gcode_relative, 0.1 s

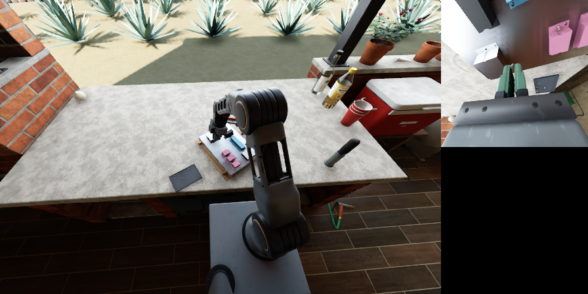R 528 148 96, -5 15 -99, -93 -37 -1, 6. Base. Head -4 54. Camera 13 161 716, 59 -4 -81, -7 -100 0

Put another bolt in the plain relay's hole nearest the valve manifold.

G91 G1 X8.5 Y-9.9 Z-0.8 A-2.5 B-1.1 C2.6 S0.0
